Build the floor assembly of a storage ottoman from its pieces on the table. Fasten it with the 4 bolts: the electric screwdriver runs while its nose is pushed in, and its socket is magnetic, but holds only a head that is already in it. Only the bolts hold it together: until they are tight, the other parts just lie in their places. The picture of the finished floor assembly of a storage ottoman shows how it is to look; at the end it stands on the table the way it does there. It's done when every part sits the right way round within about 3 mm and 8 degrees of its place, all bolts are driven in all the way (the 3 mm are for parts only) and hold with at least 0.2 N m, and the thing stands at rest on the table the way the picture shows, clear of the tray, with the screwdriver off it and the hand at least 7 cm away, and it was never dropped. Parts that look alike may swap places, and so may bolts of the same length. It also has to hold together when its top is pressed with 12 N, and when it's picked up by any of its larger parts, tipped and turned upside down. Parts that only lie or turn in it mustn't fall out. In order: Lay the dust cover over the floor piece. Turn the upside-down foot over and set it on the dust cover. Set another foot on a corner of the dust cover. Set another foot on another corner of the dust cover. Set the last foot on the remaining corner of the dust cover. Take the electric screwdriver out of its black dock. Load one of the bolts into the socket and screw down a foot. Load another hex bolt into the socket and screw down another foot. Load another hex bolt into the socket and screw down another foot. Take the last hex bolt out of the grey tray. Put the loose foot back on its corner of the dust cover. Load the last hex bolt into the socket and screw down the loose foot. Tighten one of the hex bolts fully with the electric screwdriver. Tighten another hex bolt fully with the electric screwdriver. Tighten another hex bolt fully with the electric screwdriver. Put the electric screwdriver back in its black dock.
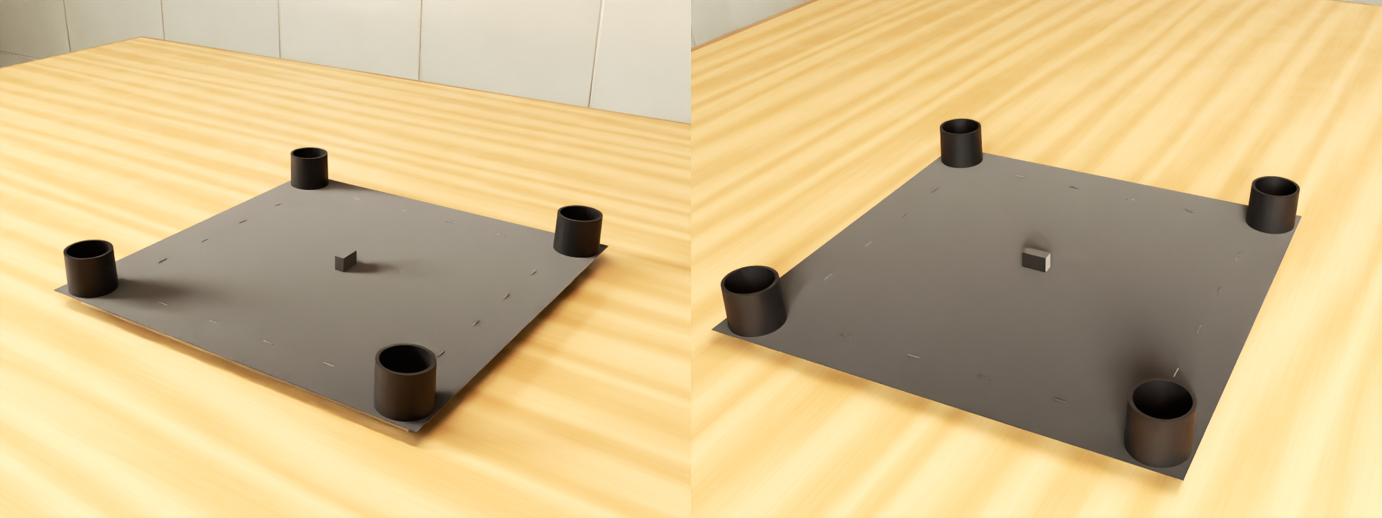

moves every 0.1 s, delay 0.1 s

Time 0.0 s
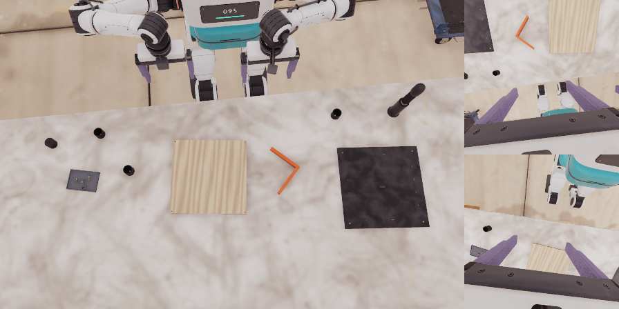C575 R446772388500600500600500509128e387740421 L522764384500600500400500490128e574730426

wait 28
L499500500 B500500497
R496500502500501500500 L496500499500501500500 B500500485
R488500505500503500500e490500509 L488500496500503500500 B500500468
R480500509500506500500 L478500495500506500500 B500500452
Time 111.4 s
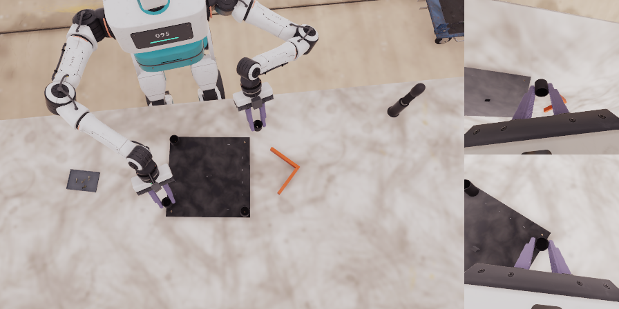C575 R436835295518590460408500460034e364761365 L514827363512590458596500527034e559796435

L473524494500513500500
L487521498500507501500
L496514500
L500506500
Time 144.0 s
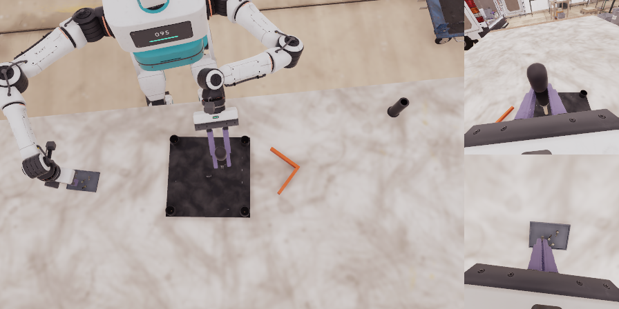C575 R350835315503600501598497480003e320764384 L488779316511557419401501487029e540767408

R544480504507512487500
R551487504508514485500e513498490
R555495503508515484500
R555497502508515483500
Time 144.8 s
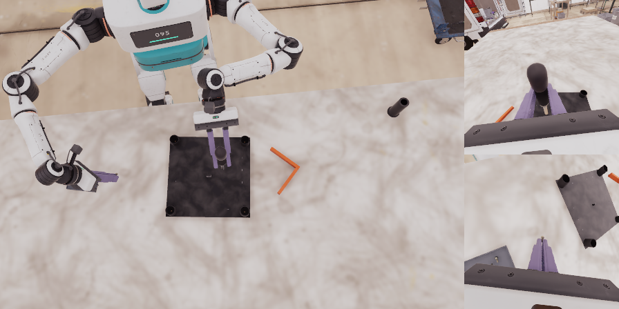C575 R395828317551585513571467438003e329768377 L488779316511557419401501487029e540767408

R555497502511513484500
R554498502512512484500
R554496501513512484500
R554495502513511484500e514514492
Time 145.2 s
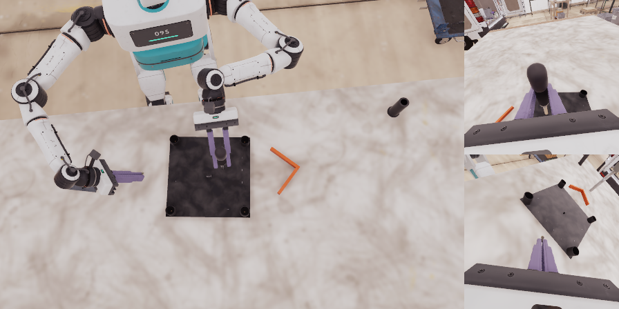C575 R416827318569571515552466422003e333773374 L488780316511557419401501487029e540767408

R553495502514510484500
R552496501515510484500
R551497501516509485500
R551495501516508485500
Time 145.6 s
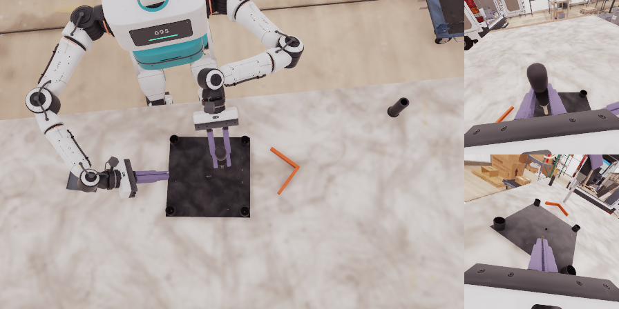C575 R440825319586549517532475409003e341780370 L488779316511557419401501487029e541766408

R552494502515508485500e522522494
R551495502514508486500
R550495502512507488500
R550495503510505490500
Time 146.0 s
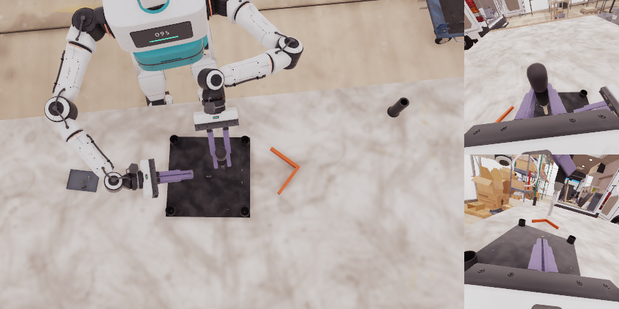C575 R462823319595525516518492402003e351790367 L488779316511557419401501487029e540768408

R548497504508504493500
R542499504504503495500
R534499504502502497500
R523499503
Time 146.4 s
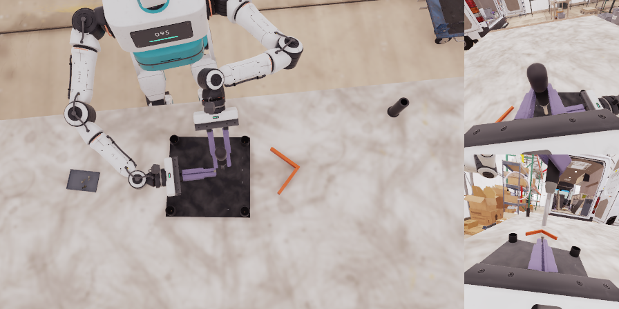C575 R482822321598514513513500401003e365797366 L488779316511557419401501487029e540767408

R514499502
hold
hold
hold
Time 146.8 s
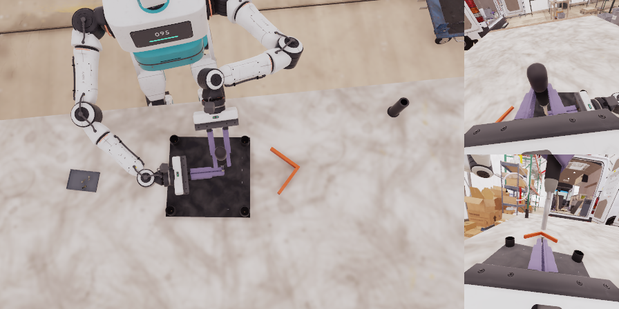C575 R487822322598514512512501401003e370798366 L488779316511557419401501487029e540767408

R500500500
hold
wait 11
L499502500
L499506499
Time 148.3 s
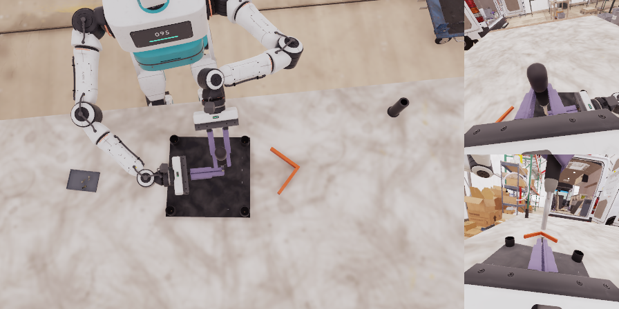C575 R487822322598514512513500401003e370798366 L488779316511557419401501487029e540767408

L499508499
L499508500
L500506500
L500502500
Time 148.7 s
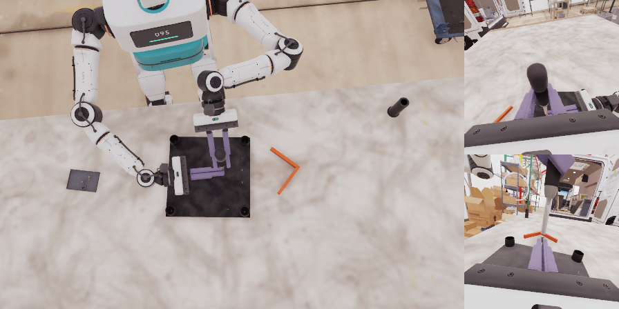C575 R487822322598514512513500401003e370798366 L487783316511557419401501487029e540769408

hold
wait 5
L500500500
hold
L500501501
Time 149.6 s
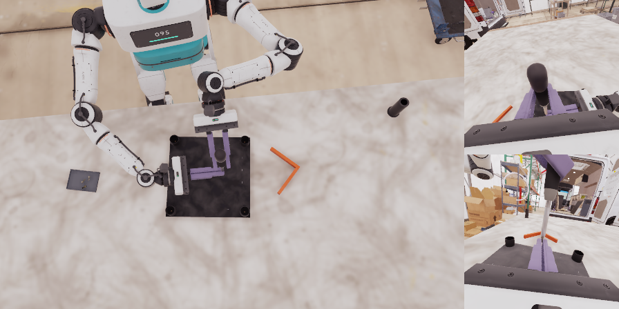C575 R487822322598514512513500401003e370798366 L487784315511557419401501487029e540769408

L500502501
L500503501
L500503500
L500504500
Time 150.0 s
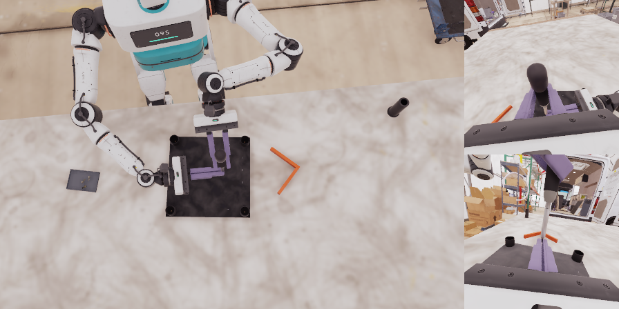C575 R487822322598514512513500401003e370798366 L487784316511557419401501487029e541770408

L500505500
L500505500
L500505500
hold
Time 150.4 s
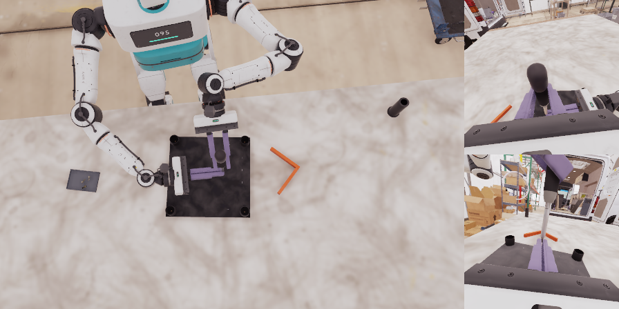C575 R487823321598515512512501401003e370798366 L487785315511557419401501487029e541770408

hold
hold
L500502501
R500497501 L500501501
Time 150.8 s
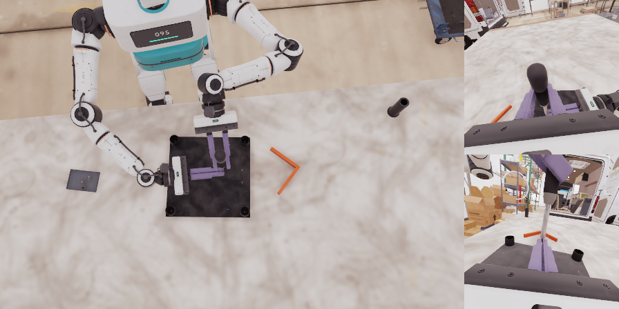C575 R487822321598515512512500401003e370798366 L487786315511557419401501487029e541771408

L500499500
L500499500
L500499500
hold
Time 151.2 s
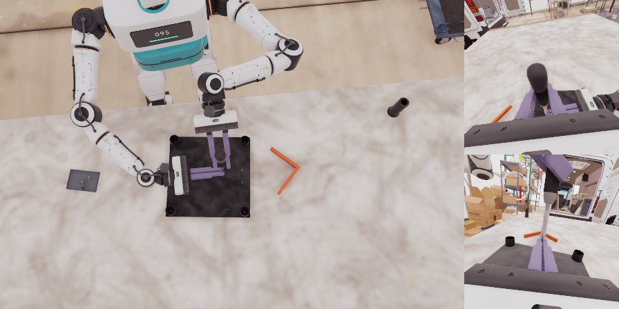C575 R487822322598514512512500401003e370798366 L487785316511557419401501487029e541770408

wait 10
L500500500
hold
hold
hold
hold
hold
hold
R500499500500500499500
hold
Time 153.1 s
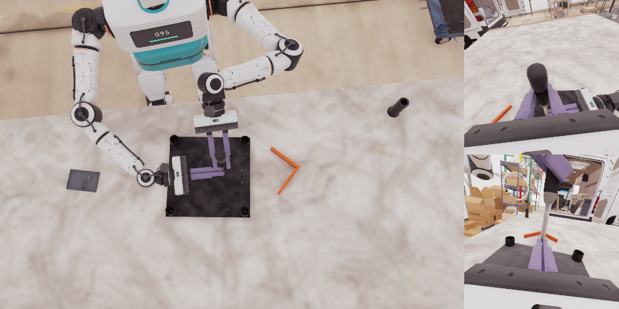C575 R487822322598514512513500401003e370798366 L487785315511557419401501487029e541770408

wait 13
R500499500500500500515
hold
hold
hold
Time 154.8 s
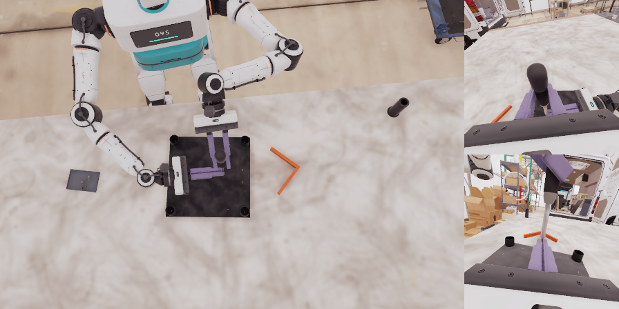C575 R487822322598514512512500401003e370798366 L488785315511557419401501487029e541770408

hold
hold
hold
hold
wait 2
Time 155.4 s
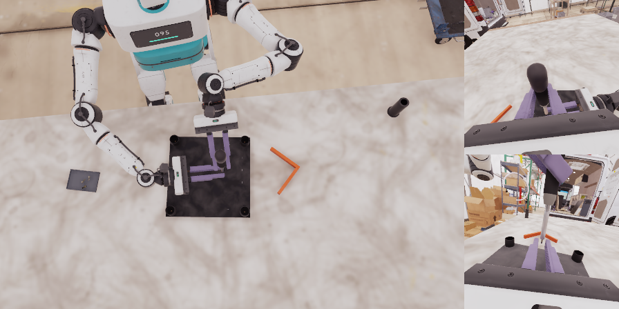C575 R487822322598514512512500401018e370798366 L488785315511557419401501487029e541770408

hold
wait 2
R500501501 L500498500
R500505501 L500494499
R500510500500500501500 L502491496
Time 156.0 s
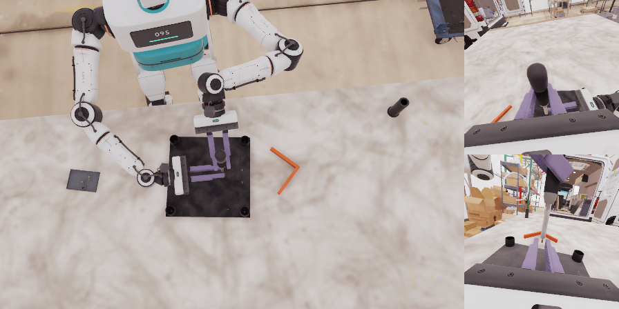C575 R488822322598514512512500401018e370798366 L488785315511557419401501487029e541770408

R501514500499500505500e503494498 L506490490
R502516500498500510500 L510493483499501501500
R502513501498500514500 L515499475
R502511501498500516500 L519505468499501500500
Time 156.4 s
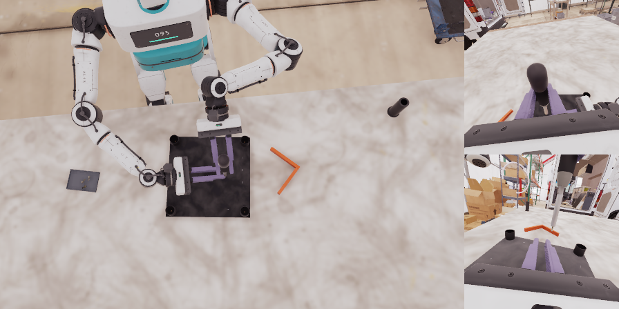C575 R488828322596524512513500401018e371796366 L491782309510557419401500488029e540769407

R501509501498500516500 L521509464500502499500
R501508500498500516500 L522511462
R500510500498500516500 L523512462499501500500
R500512500498500514500 L521513464
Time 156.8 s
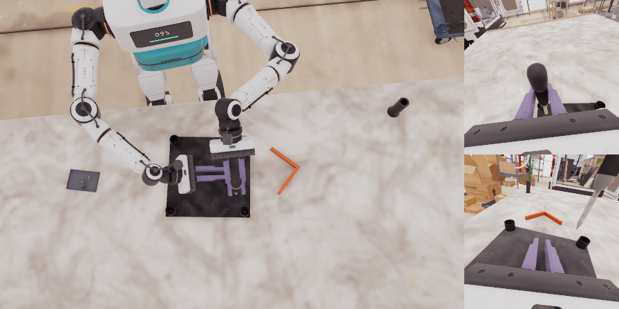C575 R489832322588546511512500401018e374785364 L500786293509558419401501490029e538771406

R500514500498500509500 L516516471499501500500
R500516500499500505500 L511518479
R500514501 L506516489
R500509501 L501511497
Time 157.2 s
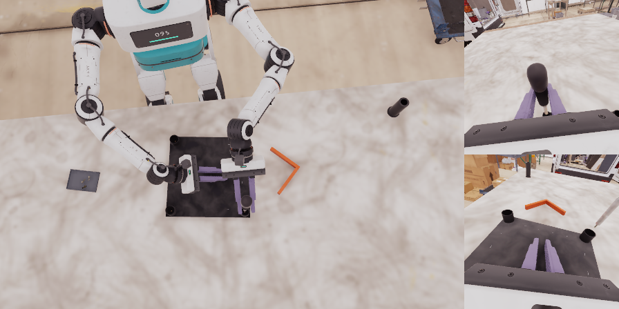C575 R489839322581557510512500401018e379781364 L507794281508557418400500490029e534774402

R500505500 L499505501
R500506500
hold
hold
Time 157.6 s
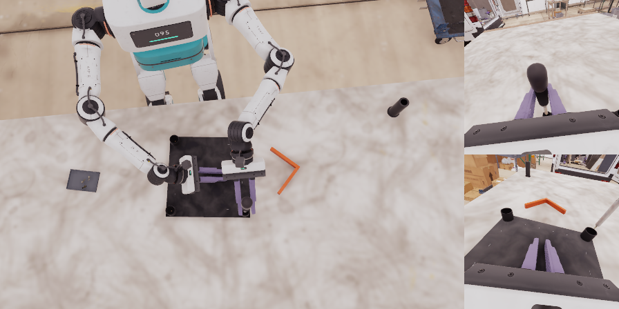C575 R489840322582556510512500401018e380783364 L507796281508557418400500491029e534776402

hold
hold
hold
hold
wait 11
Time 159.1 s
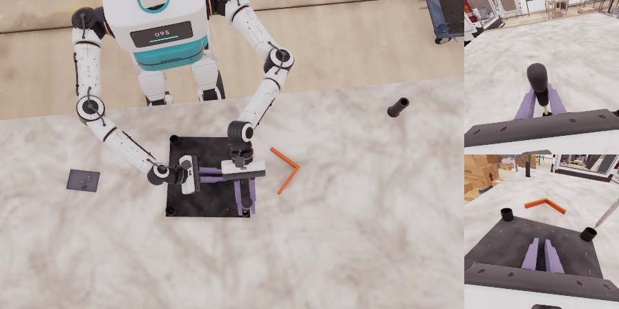C575 R489840322582556510512500401018e380783364 L507796281508557418400500491029e534776402

hold
hold
hold
hold
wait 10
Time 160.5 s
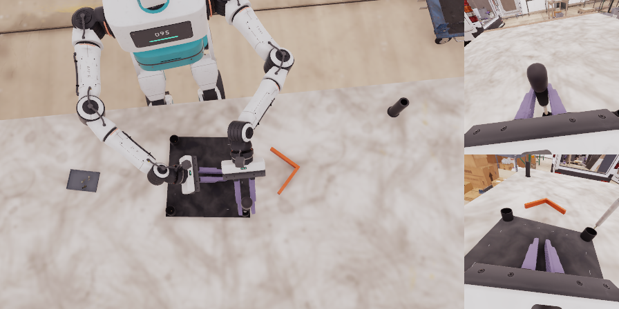C575 R489840322582556510512500401018e380783364 L507796281508557418400500491029e534776402

hold
hold
hold
hold
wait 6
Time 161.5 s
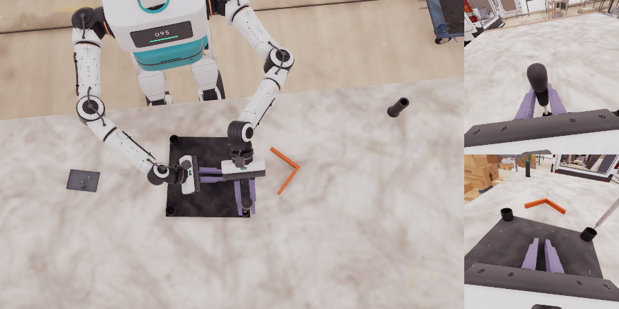C575 R489840322582556510512500401018e380783364 L507796281508557418400500491029e534776402

hold
hold
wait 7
L500500500
L500504501
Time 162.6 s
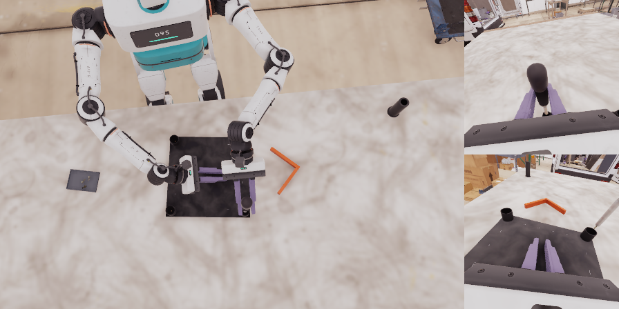C575 R489840322582556510512500401018e380783364 L507796281508557418400500491029e534776402

L500509502
L501514502
L501517501
L500516500
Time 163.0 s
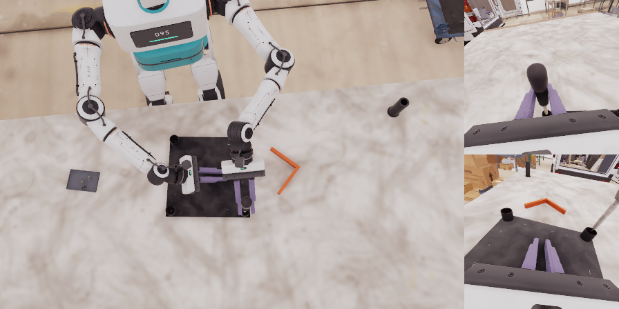C575 R489840322582556510512500401018e380783364 L507799282508557418400500491029e535778403

L499511500
L500506500
hold
hold
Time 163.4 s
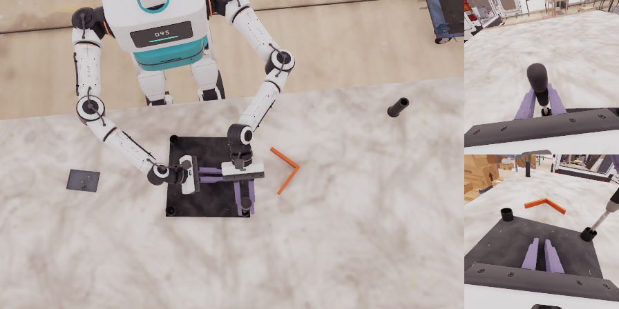C575 R489840322582556510512500401018e380783364 L507805282508557418400500491029e535780403

hold
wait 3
L499500500
L499501500
L500502500
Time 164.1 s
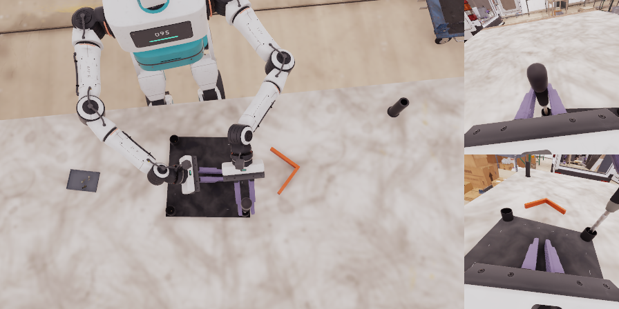C575 R489840322582556510512500401018e380783364 L507805282508557418400500491029e535780403

L501502500
L501502500
L500502500
L500504500
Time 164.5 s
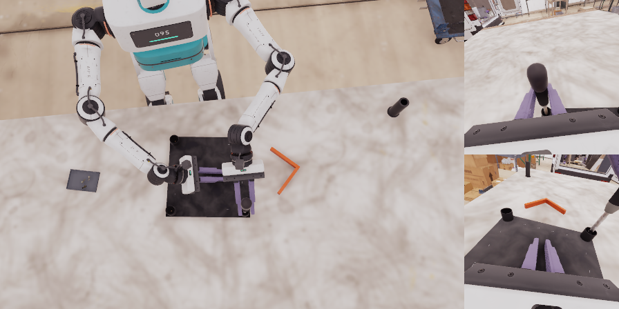C575 R489840322582556510512500401018e380783364 L507806282508557418400500491029e536781404

L500505500
L501506500
L501506500
L500506500
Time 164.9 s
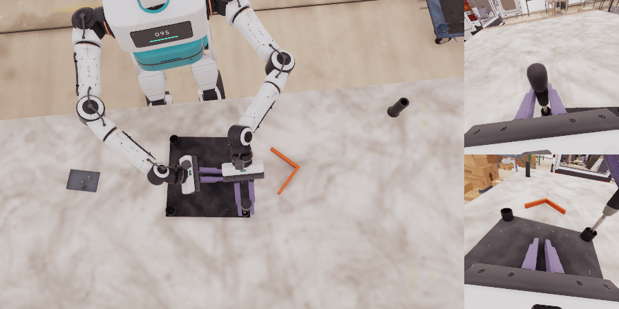C575 R489840322582556510512500401018e380783364 L507807282508556418400500491029e536781404

hold
hold
hold
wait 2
L501506500
